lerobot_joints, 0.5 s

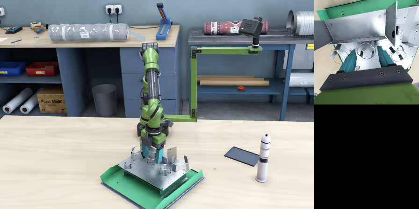R joints -11 21 -1 106 -23 66 27, 381 52 110, -6 -9 -99, 53 84 -11, 62. Camera 1553 246 907, -90 -13 -42, -12 99 -4
{"j1.pos": -11.5, "j2.pos": 21.4, "j3.pos": -1.4, "j4.pos": 106.4, "j5.pos": -23.0, "j6.pos": 66.5, "j7.pos": 27.1, "grip.pos": 66}

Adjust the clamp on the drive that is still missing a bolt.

{"j1.pos": -12.4, "j2.pos": 22.3, "j3.pos": -1.0, "j4.pos": 105.4, "j5.pos": -26.0, "j6.pos": 68.1, "j7.pos": 24.2, "grip.pos": 64}
